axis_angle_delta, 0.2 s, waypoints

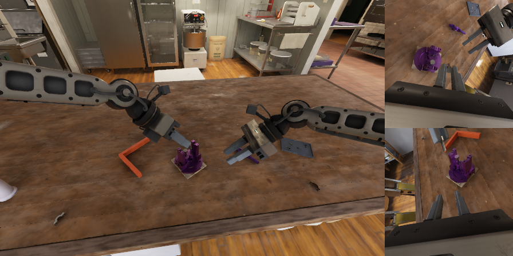R 415 -165 101, 1 74 -68, 99 -10 -10, 29. L 442 -28 149, -1 -63 -77, -80 -46 39, 13. Base. Camera 124 -11 474, 76 -10 -65, -13 -99 0

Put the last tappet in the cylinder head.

right position: 1.1 -2.9 -1.1; rotation: -0.70 0.47 -0.54 16.3; gripper: 2.8
left position: 1.6 -1.1 -0.6; rotation: 0.99 -0.10 -0.12 16.6; gripper: 0.0
base: 0.0 0.0 0.0
